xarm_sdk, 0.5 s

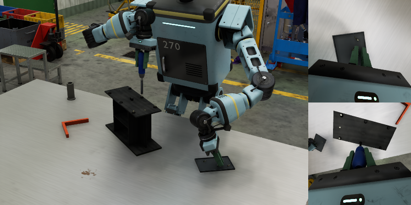R 395 -45 349, 14 -1 -99, -5 -100 0, 29. L 466 379 27, -14 42 -90, 95 32 0, 10. Base. Camera 1841 858 966, -78 -45 -42, -50 86 1
right.set_servo_cartesian([395.4, -44.7, 348.8, 180.0, -7.8, -2.8])
right.set_gripper_position(226)
left.set_servo_cartesian([466.2, 379.0, 26.9, -179.9, -26.1, 108.5])
left.set_gripper_position(74)
base.move(0.0, 0.0, 0.0)

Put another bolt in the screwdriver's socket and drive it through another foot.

right.set_servo_cartesian([395.3, -44.3, 348.0, 180.1, -7.7, -2.8])
right.set_gripper_position(3)
left.set_servo_cartesian([466.1, 379.0, 26.9, -179.9, -26.1, 108.5])
left.set_gripper_position(76)
base.move(-0.1, -0.1, 0.0)
